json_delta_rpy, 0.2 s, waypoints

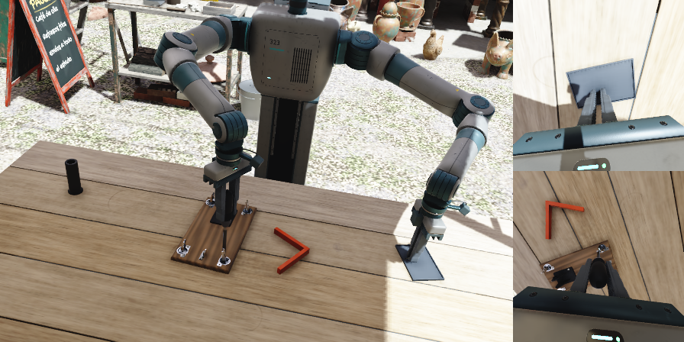R 749 -64 171, 1 1 -100, 85 -53 0, 33. L 599 481 16, 2 -6 -100, 97 23 0, 11. Base. Camera 1759 149 982, -83 -12 -54, -19 98 8

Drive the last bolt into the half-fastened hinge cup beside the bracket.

{"right": {"position": {"x": -0.6, "y": 0.7, "z": -1.4}, "rotation": {"roll": 0.1, "pitch": 0.2, "yaw": 0.0}, "grip": 0.18}, "left": {"position": {"x": 0.3, "y": -0.4, "z": -1.0}}, "base": {"forward": 0.2, "left": -0.1, "turn_left": 0.0}}
